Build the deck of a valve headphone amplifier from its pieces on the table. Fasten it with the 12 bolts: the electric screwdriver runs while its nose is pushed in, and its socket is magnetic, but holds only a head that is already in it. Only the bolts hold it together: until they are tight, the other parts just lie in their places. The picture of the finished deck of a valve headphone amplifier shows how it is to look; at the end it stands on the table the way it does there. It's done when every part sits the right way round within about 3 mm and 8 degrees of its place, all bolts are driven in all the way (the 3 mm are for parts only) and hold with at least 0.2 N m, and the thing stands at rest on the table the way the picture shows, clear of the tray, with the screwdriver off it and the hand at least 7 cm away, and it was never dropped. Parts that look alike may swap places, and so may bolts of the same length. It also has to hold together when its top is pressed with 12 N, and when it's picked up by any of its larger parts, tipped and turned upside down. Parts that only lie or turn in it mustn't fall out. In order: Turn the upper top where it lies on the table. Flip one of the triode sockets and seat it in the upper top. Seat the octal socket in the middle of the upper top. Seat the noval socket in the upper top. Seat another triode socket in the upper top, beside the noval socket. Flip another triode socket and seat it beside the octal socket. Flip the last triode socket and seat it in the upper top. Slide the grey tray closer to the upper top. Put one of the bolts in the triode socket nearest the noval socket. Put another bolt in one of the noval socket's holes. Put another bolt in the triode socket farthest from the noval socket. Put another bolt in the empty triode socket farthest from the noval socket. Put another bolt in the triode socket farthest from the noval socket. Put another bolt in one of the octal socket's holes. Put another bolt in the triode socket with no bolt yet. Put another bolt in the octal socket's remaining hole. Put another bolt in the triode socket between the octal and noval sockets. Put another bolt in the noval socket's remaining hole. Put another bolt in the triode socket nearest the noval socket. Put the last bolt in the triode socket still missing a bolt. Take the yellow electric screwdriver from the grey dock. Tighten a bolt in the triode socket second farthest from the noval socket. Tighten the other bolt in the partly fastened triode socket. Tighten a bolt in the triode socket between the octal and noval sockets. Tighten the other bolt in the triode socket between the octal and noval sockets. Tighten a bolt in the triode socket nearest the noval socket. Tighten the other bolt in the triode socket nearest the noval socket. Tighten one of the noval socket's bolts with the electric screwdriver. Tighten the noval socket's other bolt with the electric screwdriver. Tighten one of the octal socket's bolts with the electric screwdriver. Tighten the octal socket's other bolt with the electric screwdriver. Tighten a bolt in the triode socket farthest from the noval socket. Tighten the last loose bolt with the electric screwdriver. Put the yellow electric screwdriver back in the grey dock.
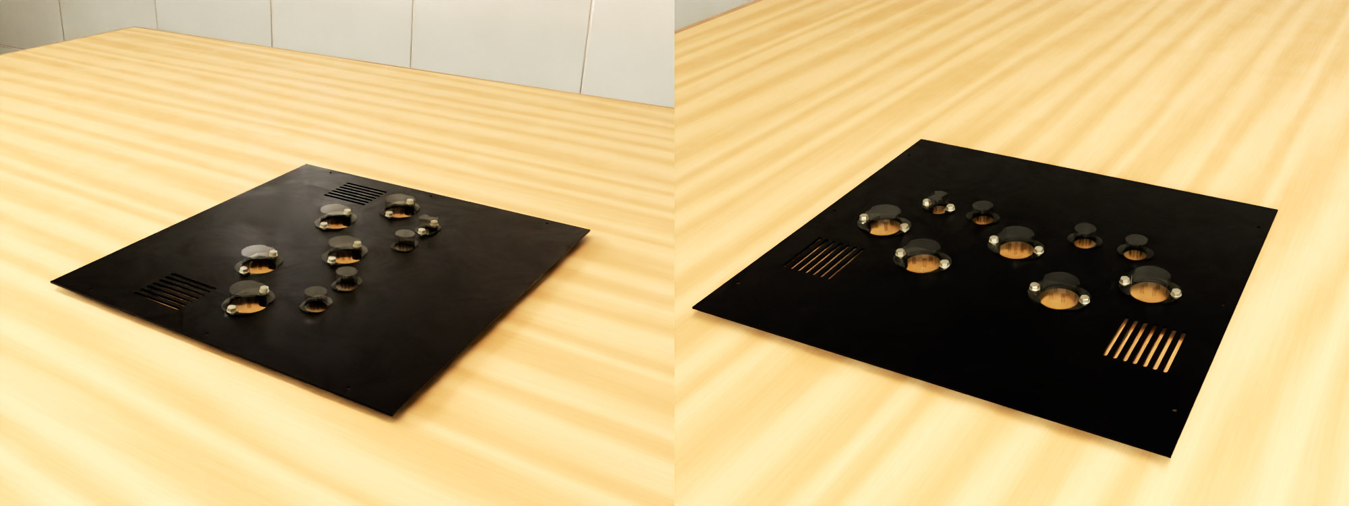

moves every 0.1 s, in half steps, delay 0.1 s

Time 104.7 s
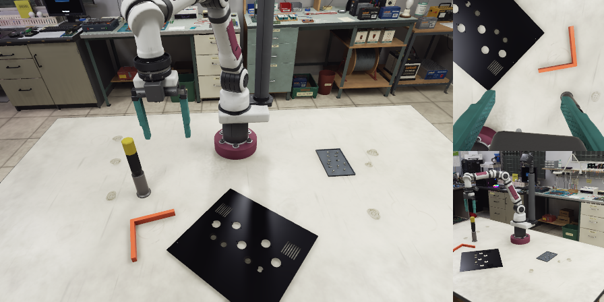C537 R462587383501600500400501499080

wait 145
R500502500500500500484
R506518497502504500500
R513538489502510500500
R524562480504516500500
R531582475504520500500
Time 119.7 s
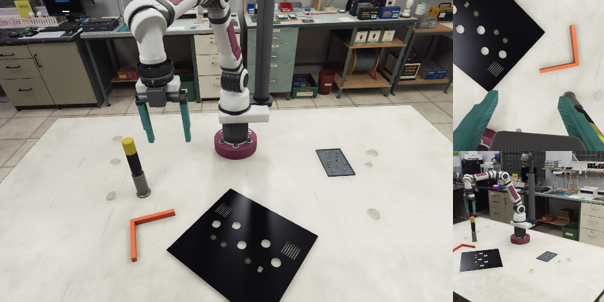C537 R463591382501600501400501502066

R535594473504524500500
R537600473502526502500
R539602474500528502500
R540602476498530502500
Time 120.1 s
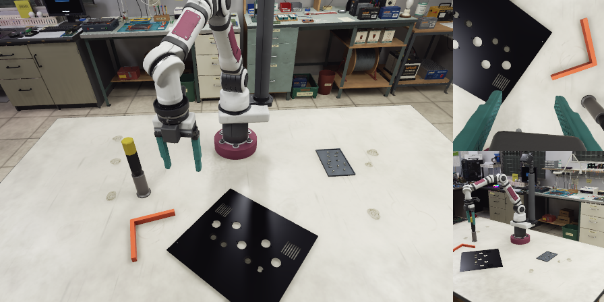C537 R470609376500600504402499518064

R541602474498532500500
R539600470496532500500
R537602469496532500500
R537602473494532499500
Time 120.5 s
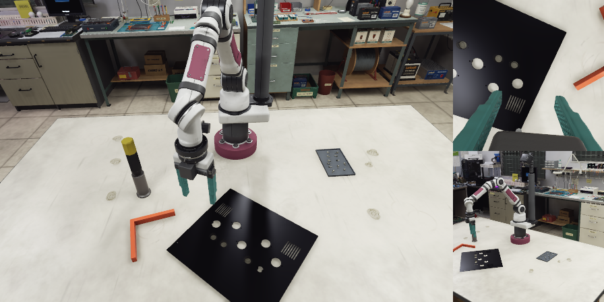C537 R478630371500600505408498539064

R534598477492530499500
R528590479492528499500
R522574484494520499500
R513558489496512500500
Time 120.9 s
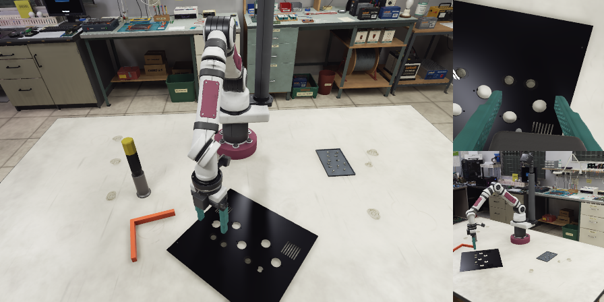C537 R485650366501600502419500558064

R507534495
hold
hold
hold
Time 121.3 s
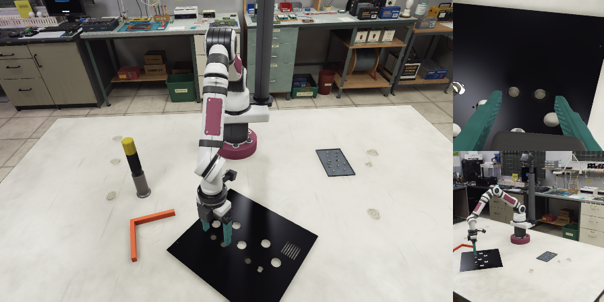C537 R487658365501600500422500562064

hold
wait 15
R502510500
R504522498
R504526498
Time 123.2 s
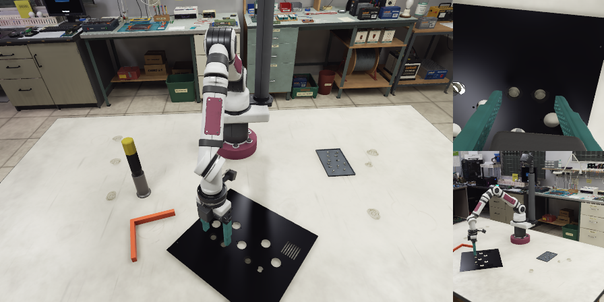C537 R487659365501600500422501562064

R502520500
R502514502
R502508502
R500504500
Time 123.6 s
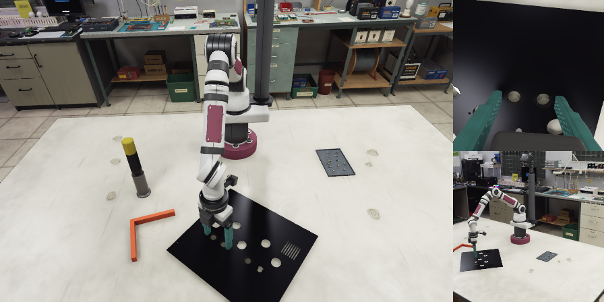C537 R487663365501600500422501562064

hold
hold
R500500500500498500460
R500500500500498500460
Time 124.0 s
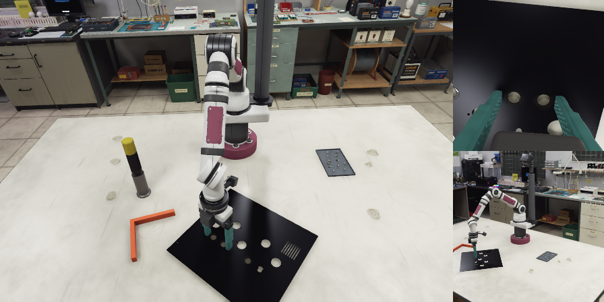C537 R487664365501600500422501562064

R500500500500500500460
R500500500500500500490
R500500500500500500490
R500500500500500500490
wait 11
R500498500
R500494500
R500492500
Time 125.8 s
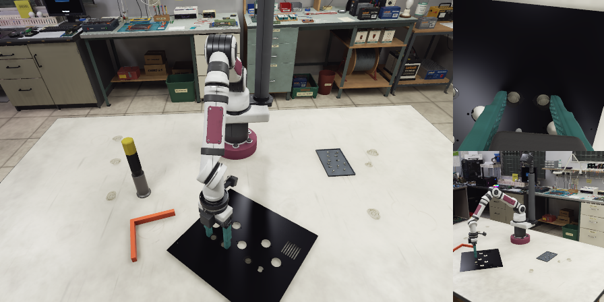C537 R487664365501600500421501562052

R500492498500498500500
R499494494500492500500
R499498492500486500500
R499496490500482500500
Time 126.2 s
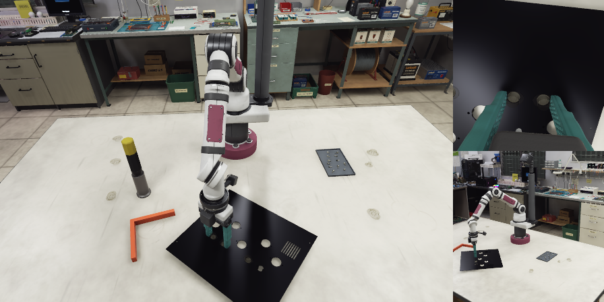C537 R487663364500600500420500560052

R499496488500476500500
R500498482498472500500
R502498480498468498500
R502498480500464500500
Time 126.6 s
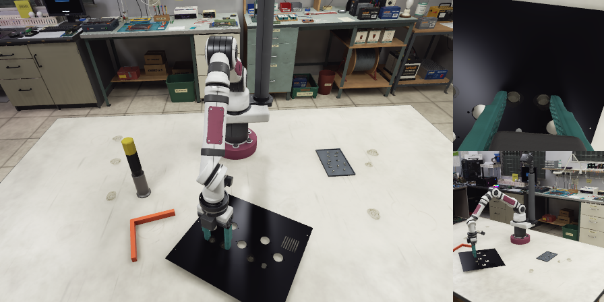C537 R487663362500600500411500546052

R504498478500462500500
R506500478500462500500
R508500479498462500500
R510500481498462500500
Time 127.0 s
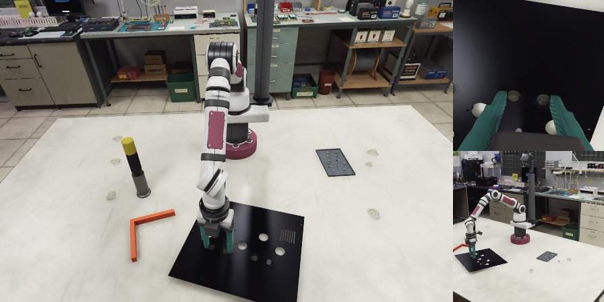C537 R488663357500600500402500522052

R510500481500462500500
R512498481500462500500
R512498483500464500500
R511498485498466500500
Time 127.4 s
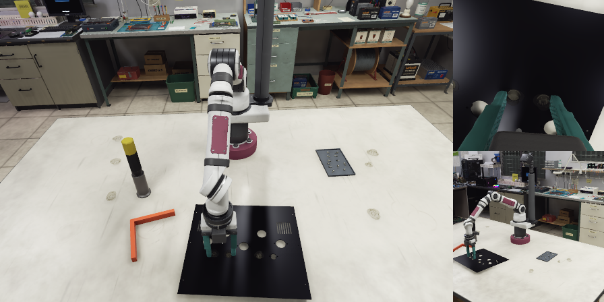C537 R490663353500600500400500494052

R511498485498468498500
R511498487500472498500
R509498489500476500500
R507498493500482500500
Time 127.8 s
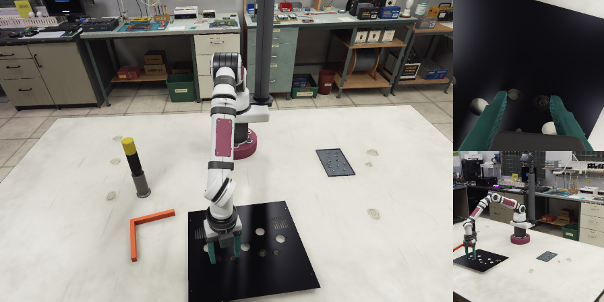C537 R492663350500600500404500472052

R505498494500488500500
R502502498
R500504500
R500506502
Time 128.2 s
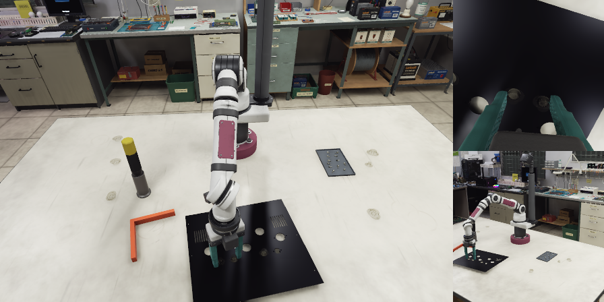C537 R493663349500600500407500463052

R500504502
hold
R500500500
hold
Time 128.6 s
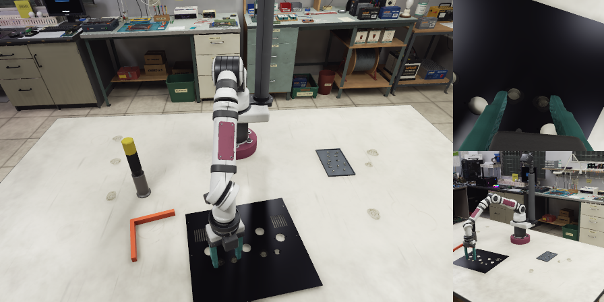C537 R493664349500600500407500463051

hold
hold
R500502500500500500515
R500502500500500500512
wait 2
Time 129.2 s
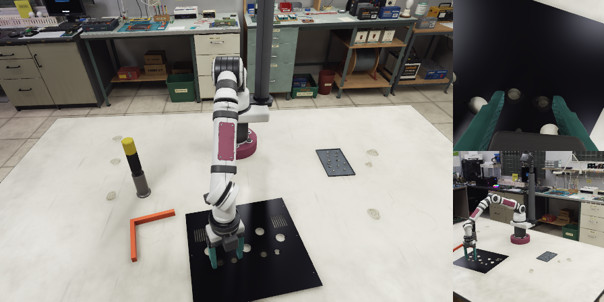C537 R493664349500600500407500463065

hold
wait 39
R500498500
R500482500
R498462500500500500516
